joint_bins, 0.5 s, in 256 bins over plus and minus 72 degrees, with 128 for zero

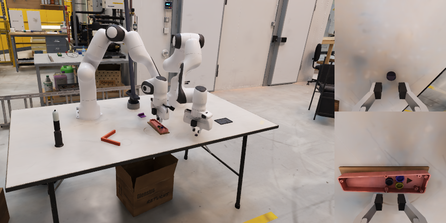R joints 75 27 -26 130 26 27 -62, 426 18 66, 0 0 -100, 100 0 0, 25. L joints 18 34 -1 120 1 26 -51, 610 194 36, 0 0 -100, 92 39 0, 28. Camera 1811 -701 746, -81 45 -37, 47 88 5

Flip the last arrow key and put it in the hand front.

128 128 128 128 128 128 128 81 128 132 128 127 128 125 128 87
